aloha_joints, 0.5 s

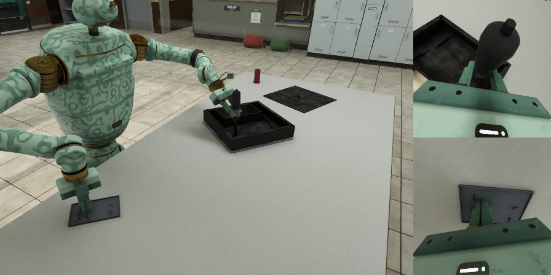R joints 77 79 -82 110 105 -89 85, 434 -417 775, 1 0 -100, 43 90 0, 2. L joints 80 51 -73 109 57 -71 73, 646 219 890, 74 -13 -66, -19 -98 -2, 35. Torso joints 221. Base. Camera 1088 -805 1407, -43 75 -50, 87 50 0
[1.398, 0.897, -1.282, 1.909, 0.996, -1.239, 1.283, 0.32, 1.340, 1.377, -1.425, 1.926, 1.835, -1.561, 1.475, 0.01, 0.221, 0.000, 0.000, 0.000]

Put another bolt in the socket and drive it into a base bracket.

[1.392, 0.893, -1.287, 1.898, 0.994, -1.231, 1.278, 0.23, 1.339, 1.375, -1.426, 1.924, 1.834, -1.561, 1.474, 0.00, 0.220, 0.000, 0.000, 0.000]
